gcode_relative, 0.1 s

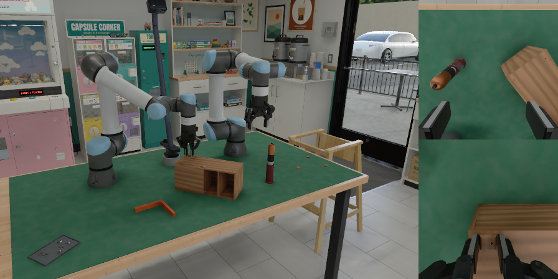R 269 -20 163, 0 0 -100, 79 62 0, 23. L 517 220 326, 0 -1 -100, 0 -100 1, 85. Camera 1676 -737 758, -81 48 -32, 51 86 0

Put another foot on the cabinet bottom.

T1 G91 G1 X0.0 Y0.0 Z0.0 A0.0 B0.0 C0.0 S32.4
T2 G91 G1 X-4.6 Y4.2 Z-3.0
